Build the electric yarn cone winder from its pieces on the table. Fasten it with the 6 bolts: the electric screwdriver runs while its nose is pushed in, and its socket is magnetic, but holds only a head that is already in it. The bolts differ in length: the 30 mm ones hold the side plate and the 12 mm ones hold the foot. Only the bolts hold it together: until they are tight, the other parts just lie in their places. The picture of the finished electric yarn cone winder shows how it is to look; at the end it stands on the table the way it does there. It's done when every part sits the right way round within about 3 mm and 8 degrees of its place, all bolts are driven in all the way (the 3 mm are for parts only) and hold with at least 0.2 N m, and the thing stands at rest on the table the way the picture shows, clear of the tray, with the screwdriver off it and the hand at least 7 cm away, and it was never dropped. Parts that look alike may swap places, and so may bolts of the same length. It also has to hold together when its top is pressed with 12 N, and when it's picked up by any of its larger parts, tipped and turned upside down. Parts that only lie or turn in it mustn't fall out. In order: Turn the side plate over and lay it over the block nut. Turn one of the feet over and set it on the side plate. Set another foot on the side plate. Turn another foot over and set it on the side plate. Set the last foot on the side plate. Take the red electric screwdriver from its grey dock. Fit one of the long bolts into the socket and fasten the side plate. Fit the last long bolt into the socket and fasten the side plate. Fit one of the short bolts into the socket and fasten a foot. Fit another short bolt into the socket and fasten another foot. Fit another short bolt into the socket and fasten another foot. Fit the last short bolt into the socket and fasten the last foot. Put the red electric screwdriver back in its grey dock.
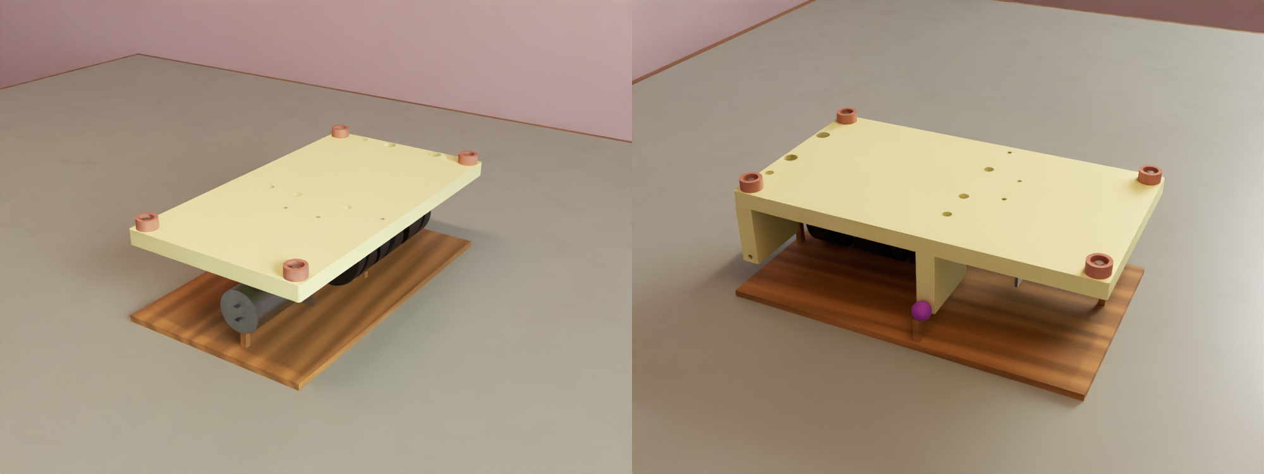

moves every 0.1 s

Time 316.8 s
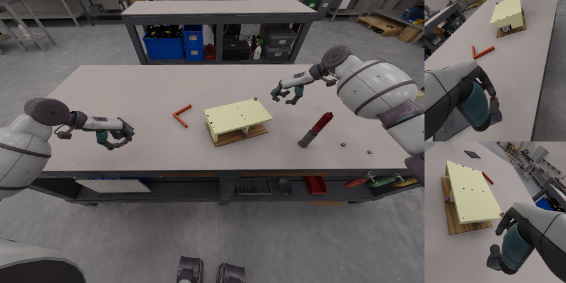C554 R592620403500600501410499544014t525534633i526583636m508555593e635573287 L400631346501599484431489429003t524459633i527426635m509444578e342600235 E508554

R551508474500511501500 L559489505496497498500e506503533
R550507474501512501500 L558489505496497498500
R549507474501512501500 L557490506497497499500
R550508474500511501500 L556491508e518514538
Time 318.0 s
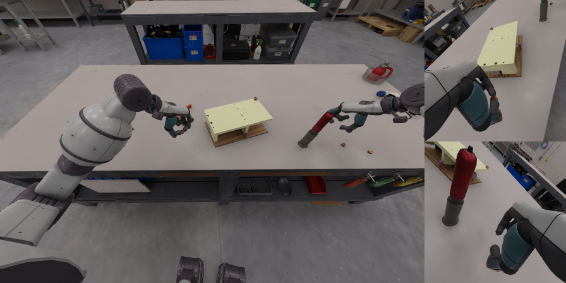C554 R651630370499600502442498581016t524533633i526583636m508555593e660567240 L468619354502599486436491424003t524459633i527426635m509444578e369616279 E508554

R547505472500512500500 L555491509507500501500
R548505472500512500500 L555490509507501501500
R548507472499512500500 L554490509507501501500
R548508474499512500500 L555492509506500501500
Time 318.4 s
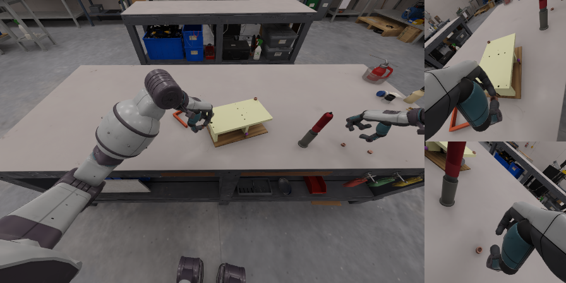C554 R671632359499600501457499590016t524533633i526583636m508555593e664561229 L490616358500600495435496424003t525459633i527426635m509444578e386620293 E508554

R547508475499512499500 L550499508506500500500t500495498
R547509474500512499500 L535513505
R544510474500511499500 L518525502503500500500
R534517480500509500500e502494490 L505525500
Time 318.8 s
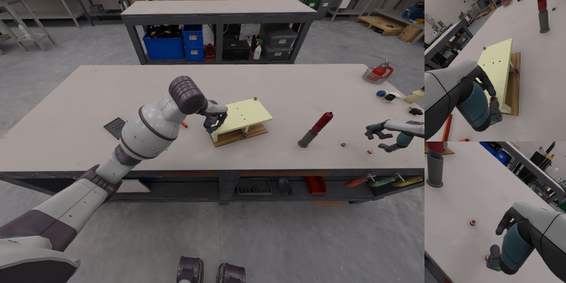C554 R689636349499600501471499596016t524533633i526583636m508555593e665557221 L503621360499600500435499424003t524459633i527426635m509444578e398623297 E508554

R522522488499506500500 L501516500
R511522495
R504516498 L500503501
hold
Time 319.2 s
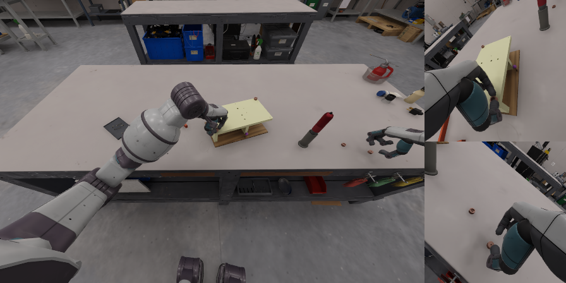C554 R693643346499600500475500597016t524533633i526583636m508555593e665558220 L503624360500600500435500424003t524459633i527426635m509444578e397625295 E508554

R500502499
hold
hold
hold
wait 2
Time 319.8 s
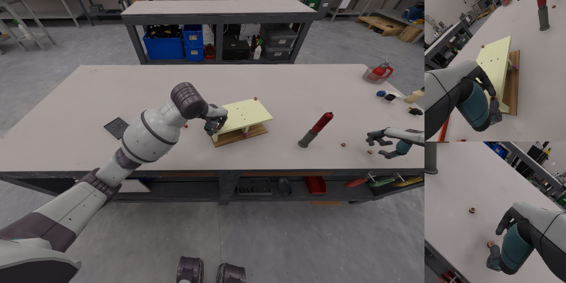C554 R693643346499600500475500597016t524533633i526583636m508555593e665559221 L503624360500600500435500424003t524459633i527426635m509444578e398625295 E508554

hold
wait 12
R499503500 L500501500
R499508501 L500502501
R499513502 L500503501
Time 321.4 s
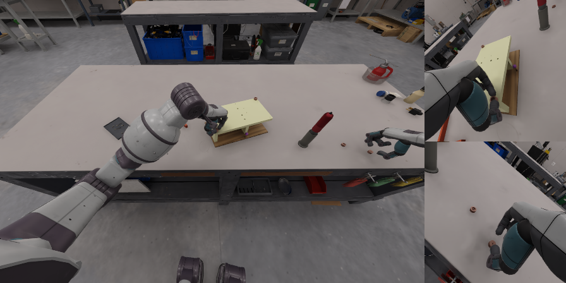C554 R693645347499600500475500597016t524533633i526583636m508555593e665559221 L503625361500600500435500424003t524459633i527426635m509444578e398625295 E508554

R499516502 L499504501
R499515502 L499504500
R500513500i500499500 L499503500
R500508500t500504500i500496500 L500502500
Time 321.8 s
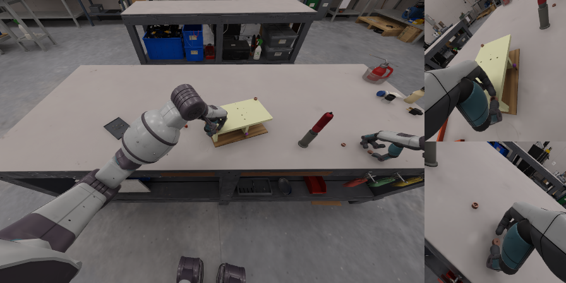C554 R693651347499600500475500597015t524533633i526583635m508555593e664563223 L503626361500600500435500424003t524459633i527426635m509444578e397625294 E508554

Rt500507500i501492500 L500503500
Rt500510500i501490500
Rt500499500i500499500
Rt500500499i500500499m500500497
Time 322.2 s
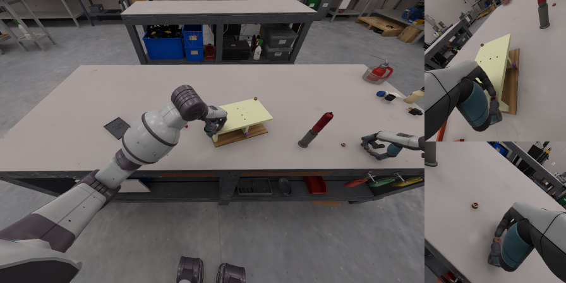C554 R693651347499600500475500597006t524539633i527576634m508555593e664563223 L503626361500600500435500424003t524459633i527426635m509444578e397625294 E508554

Rt500501498i500499499m500499496
Rt500503499
Rt500503499i500497500m500500496
Rt500503500i500497500m500500496
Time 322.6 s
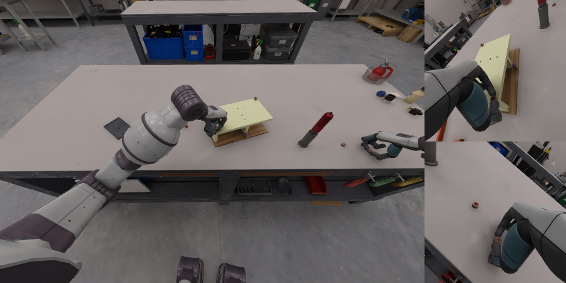C554 R693651347499600500475500597004t524540632i527576634m508554587e664563223 L503626361500600500435500424003t524459633i527426635m509444578e397625293 E508554

Rm500500496
Rt500503499i500497499m500500496
Rt500504499i500496499m500500496
Rm500500496
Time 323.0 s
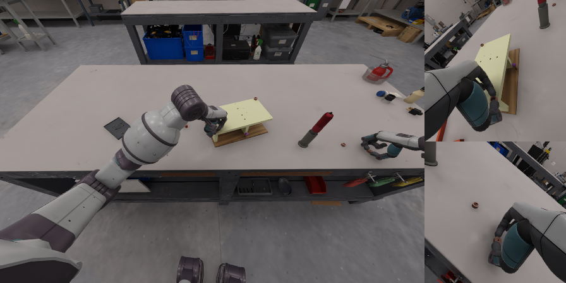C554 R693651347499600500475500597003t524541632i527575634m509554582e664563223 L503626361500600500435500424003t524459633i527426635m509444578e397625293 E508554

Rm500500497
R500500499m500501497 Lt500497499i500503499
R501497498 L501500500t500499500i500501500
R501494498i501496499m500501499 Lt500501500i500499500
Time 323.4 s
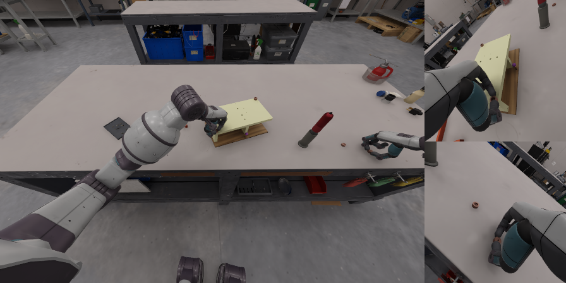C554 R693650347499600500475500597003t524541633i527575634m509555579e664562222 L503626361500600500435500424003t524459633i527426635m509444578e397625293 E508554

R501490499i501496499
R500491500t501504499 Lt500502500i500498500
Lt500504500i499495500m500501506
Rt500505498 Lt500507500i499493500m500501507
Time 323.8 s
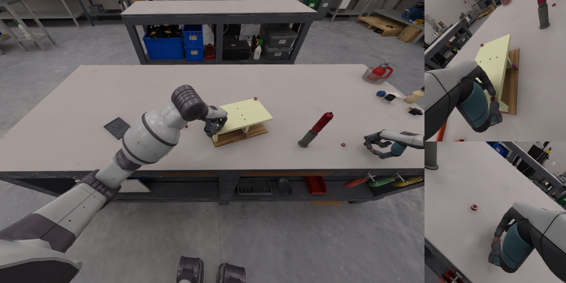C554 R693648347499600500475500597003t525542633i527574635m509555579e665561222 L503626361500600500435500424008t524462633i526422635m509445581e397625294 E508554

Ri500496498 Li499494500m500500507
Lm500500507
R500499500 Lm500500507
Lm500501506
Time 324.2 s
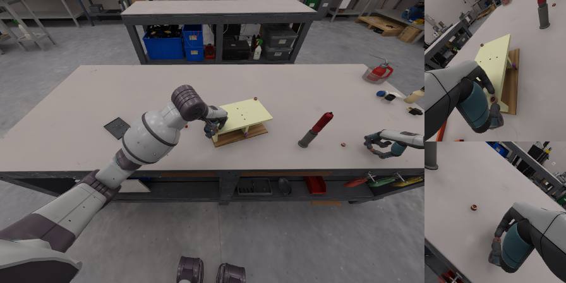C554 R693648347499600500475500597003t524542633i527574635m509555579e665561222 L503626361500600500435500424015t524466633i526418635m509445590e397625293 E508554

hold
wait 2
Rt501505498
hold
hold
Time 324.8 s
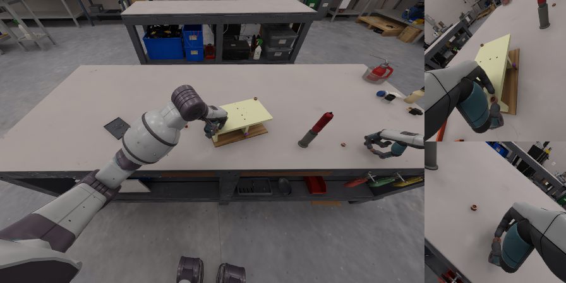C554 R693647347499600500475500597003t524542633i527574635m509555579e665561222 L503626361500600500435500424014t524466633i526418635m509446592e397625293 E508554

hold
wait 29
Ri501495498
R500495500 L500495500
R499489500 L500489501
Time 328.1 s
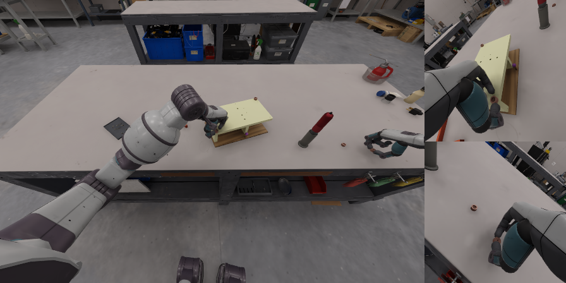C554 R693646347499600500475500597003t524542633i527574635m509555579e665561221 L503625361500600500435500424014t524466633i526418635m509446592e397625294 E508554

R494477500499502501500 L504478500500500498500
R486467499497504504500 L509470499501500494500
R476461500494507508500 L519469497502499487500
R468462500492509511500 L530475493503499479500
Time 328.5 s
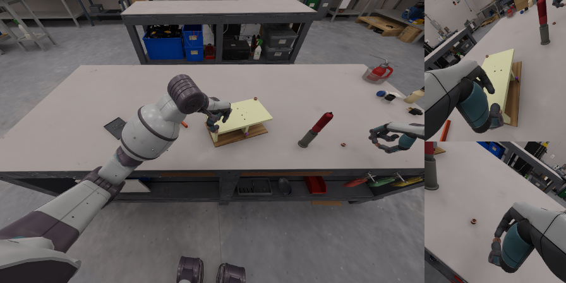C554 R686634346492600495482504598003t524542633i527574635m509555579e666556219 L509614360512599502437509423014t524466633i526418635m509446592e400625296 E508554

R463464501490511513500 L536481492503499475500
R461465500489511513500e501489502 L539482492503498473500
R460466501489511514500 L539483492503498473500
R459467501489512514500 L540485492504498473500
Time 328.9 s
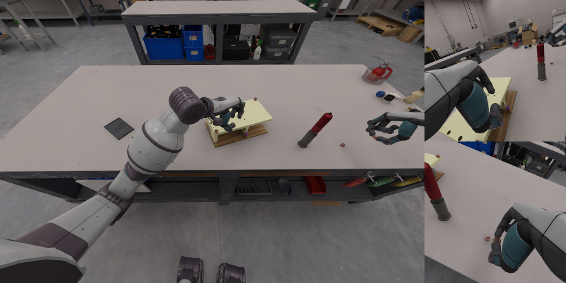C554 R669620346473595484496516599003t524542633i527574635m509555579e667552219 L526607357546589506446533423014t524466633i526418635m509446593e408635286 E508554

R458468499489512514500 L540488491504498473500
R458463498489512514500 L539488491504498472500e536532454
R459463496489512514500 L539489489504498472500
R458464496489512514500 L540490488504498473500t500501500i500499500e533523456
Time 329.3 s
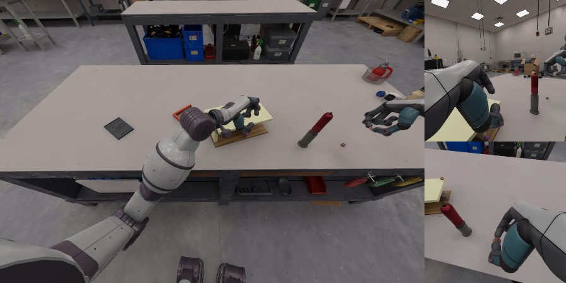C554 R651605345453585477508531595003t524542633i527574635m509555579e667550219 L543600353575566511464554424014t524467633i526418635m509446593e422647269 E508554

R459466497489512514500 L540489488504497473500e523515465
R459467498489512514500 L539490489504497472500i500499500
R459469500488513514500 L539491490503498472500
R459468501488513514500 L542492491503498472500
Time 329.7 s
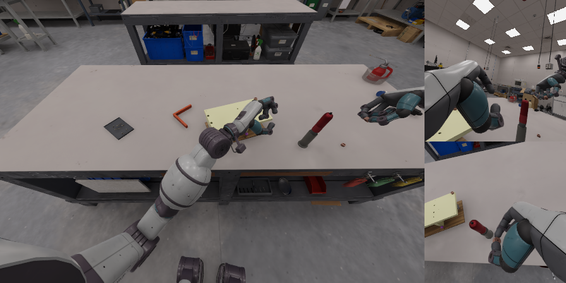C554 R633591344434570475517547586003t524542633i527574635m509555579e667548220 L559594350593534516488566426016t524467633i526417635m509446593e433652256 E508554

R460467501488513515500e500497506 L542492491504498473500
R461466500489513514500 L540494490504498473500
R461470498490511512500 L539494489503498472500
R462479495492509510500 L540495489503498472500
